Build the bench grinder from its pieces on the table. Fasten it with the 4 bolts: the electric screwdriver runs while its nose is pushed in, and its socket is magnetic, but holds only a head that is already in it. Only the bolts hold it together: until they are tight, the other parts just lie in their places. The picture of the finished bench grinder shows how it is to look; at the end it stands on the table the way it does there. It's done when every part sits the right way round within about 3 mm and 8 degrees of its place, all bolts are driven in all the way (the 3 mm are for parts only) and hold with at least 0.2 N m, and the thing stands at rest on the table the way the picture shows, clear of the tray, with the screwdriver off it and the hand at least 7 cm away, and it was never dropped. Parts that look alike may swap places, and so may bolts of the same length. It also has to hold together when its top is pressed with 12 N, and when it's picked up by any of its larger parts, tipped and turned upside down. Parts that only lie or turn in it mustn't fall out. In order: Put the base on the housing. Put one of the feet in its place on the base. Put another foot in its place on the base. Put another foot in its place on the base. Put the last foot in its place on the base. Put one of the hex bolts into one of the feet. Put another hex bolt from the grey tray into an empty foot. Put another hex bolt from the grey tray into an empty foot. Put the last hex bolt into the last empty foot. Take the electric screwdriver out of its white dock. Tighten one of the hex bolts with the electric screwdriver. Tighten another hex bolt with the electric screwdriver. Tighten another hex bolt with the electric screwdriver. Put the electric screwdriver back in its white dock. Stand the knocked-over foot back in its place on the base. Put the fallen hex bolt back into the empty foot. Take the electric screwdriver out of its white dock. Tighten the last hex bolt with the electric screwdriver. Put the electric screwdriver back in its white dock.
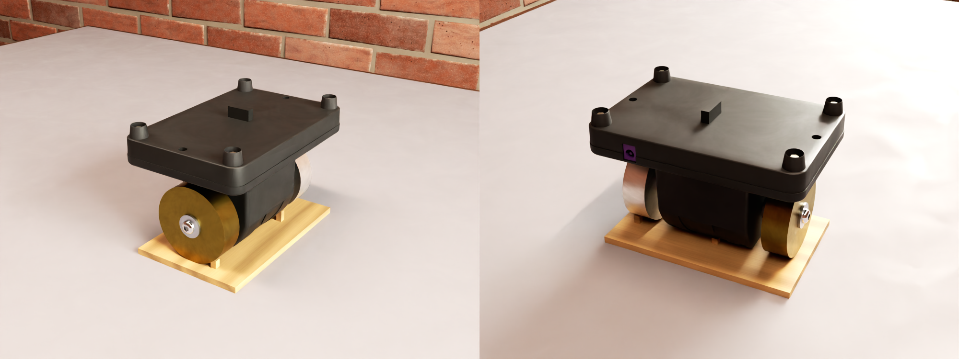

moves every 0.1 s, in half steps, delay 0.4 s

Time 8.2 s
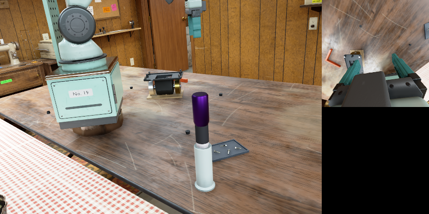C520 R532534520500600500505500400094e470428496

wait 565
R497502503500498500460
R492504512500492500460
R483508526500484500460
R474514542499474502460
R464520560499462502460
R456526570499454502468
R450528576501450503500
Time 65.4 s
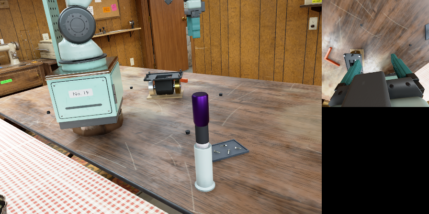C520 R531534522500600500508500400082e470428496

R448526576501450503500
R448526576499448502500
R449526574499448502500
R447526573501448503500
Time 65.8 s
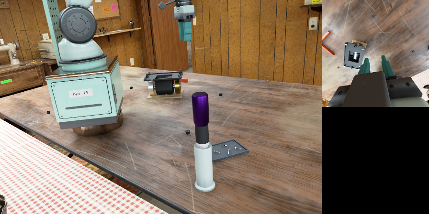C520 R522539535499600499538500407029e470429500

R442526568501450503500
R436526561501450503500
R430526559501450503500
R425528556503450503500
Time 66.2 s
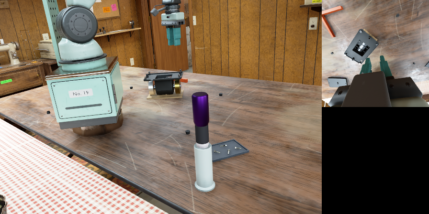C520 R511545552497600498571501429028e471431507

R423526551503450503500
R421526550501448503500
R423526551501450503500
R421528550501450503500
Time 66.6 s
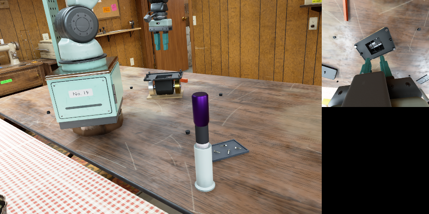C520 R496551566496600498592502461028e472434514

R418526545503448503500
R416526538503450503500
R411528534503448503500
R414526527503450503500
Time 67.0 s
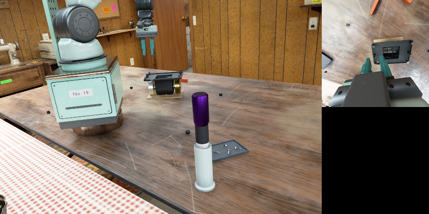C520 R479557576495600497600505499028e471438522

R412526520503450505500
R408526517503448505500
R412524514503450503500
R410524513503450503500
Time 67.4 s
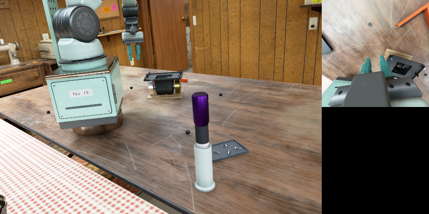C520 R460562584494600497593506537028e468442531

R408526510503448503500
R410526507503450503500
R405526501503448503500
R409526494504450506500
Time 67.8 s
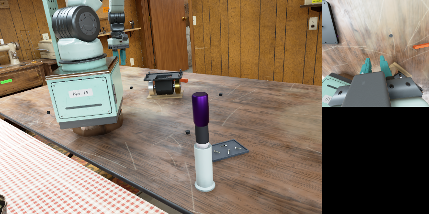C520 R441568588493600496572508569028e464446539

R412526486504450506500
R414526481503450503500
R411528477505450504500
R411528476504450506500
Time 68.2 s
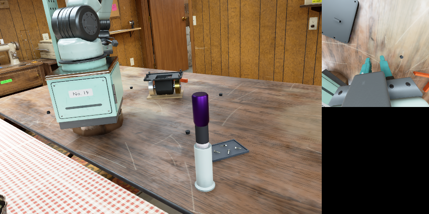C520 R420574588492600495539507592028e457452548

R411528471504450506500
R409528471505450504500
R412528472505450504500
R420528474503454505500
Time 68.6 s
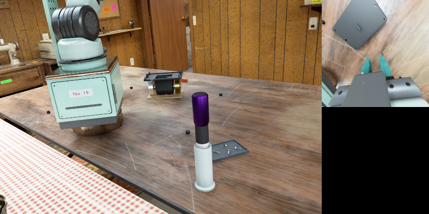C520 R401580584490599495502505600028e448457555

R445528482503468503500
R464526488501480503500
R485522495501490503500
R496514499
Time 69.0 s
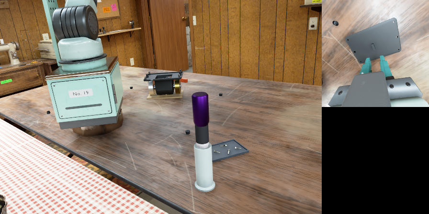C520 R381586578489599494464502593028e435463560

hold
hold
hold
hold
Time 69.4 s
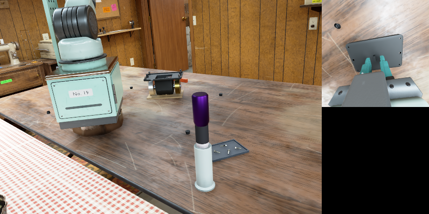C520 R375591575488599494452500588028e429468564

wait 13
R500500500500500500494
R500502500
R502504501
R504506499501502498500
R504508499
R503512499500502500500
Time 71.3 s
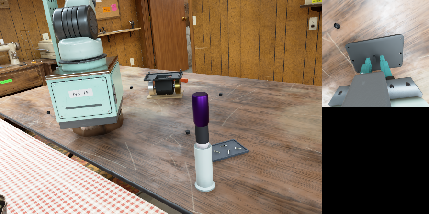C520 R375592575488599494452500588028e429468564

R503516499
R500516500
R498516499
R499512497
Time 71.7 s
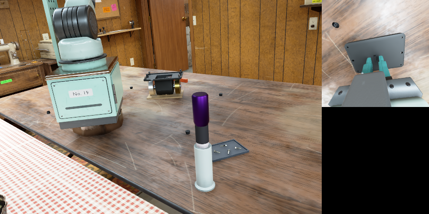C520 R376593575489599494453500588022e428469564

R498508499
R500504500
R500502500
hold
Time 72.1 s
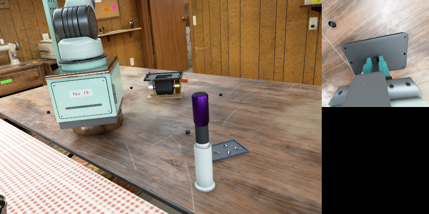C520 R376597575489599494453500588022e427471565

R500500500500500500478
hold
hold
hold
hold
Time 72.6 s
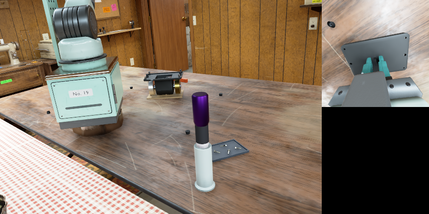C520 R376598575489599494453500588022e426472565

hold
hold
hold
hold
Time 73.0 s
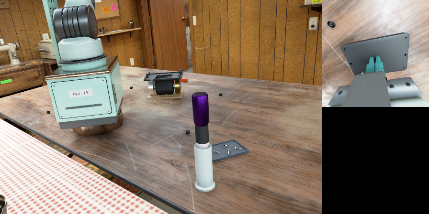C520 R376598575489599494453500588006e426472565

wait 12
R500498500
R500490500
R504476501500502500500
R515462500500508500500
R530448499498514499500
R549440497497524497500
R564436496497532497500
R570438493497536497500
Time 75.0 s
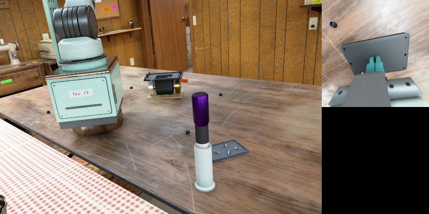C520 R376594575489599495455500589006e427470564

R571436494497536495500
R567442494497536495500
R570448493495538496500
R574454492495540496500
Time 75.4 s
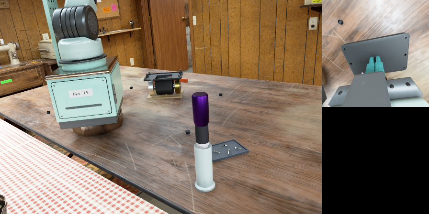C520 R388581574489599495474502596006e436459558

R578460494497540497500
R582470495497542495500
R588478493497546495500
R588486493497546495500
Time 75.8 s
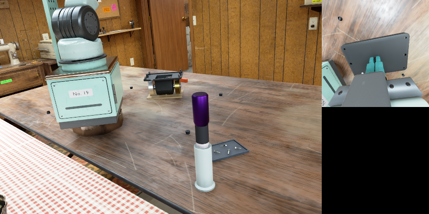C520 R404568573491600496502505600006e447446546

R593490492497548495500
R590492493499548496500
R592494494499548496500
R592498494497548497500
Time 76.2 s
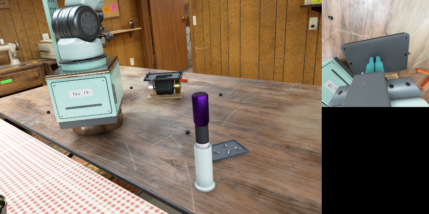C520 R422562572493600497535506593006e454439535

R590502493499546497500
R592504494499548496500
R594506497499550496500
R589508497499548496500
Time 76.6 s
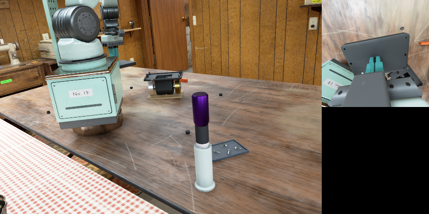C520 R442561570495600498567505574006e460436528

R589508497499546496500
R592510496499548496500
R592510496501548496500
R592512496501548496500
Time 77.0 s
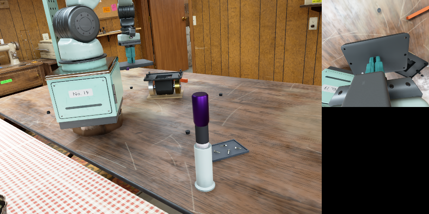C520 R463562569496600498589504545006e466436524

R585514496501544496500
R566518496501534498500
R544522500501524498500
R521520500
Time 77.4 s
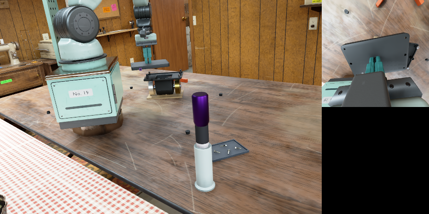C520 R483565569498600500600502510006e472439523

R508512502
R500506500
R498502499
hold
